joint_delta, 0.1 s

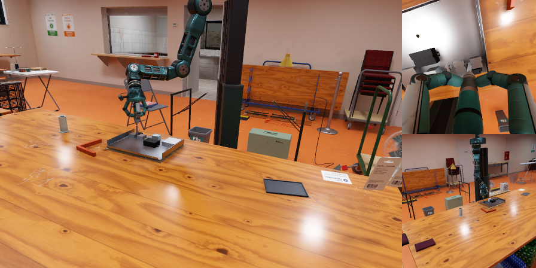R joints -21 12 83 40 -91 97, 402 199 120, 0 1 -100, 28 -96 -1, 24, tips 0 -21 134, 18 10 134, -17 10 133. Torso joints 816. Base. Camera 231 1474 494, -12 -93 -34, -99 11 5

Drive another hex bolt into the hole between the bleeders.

R500501489500506495485t501512491i486484486m511499494 B500500500
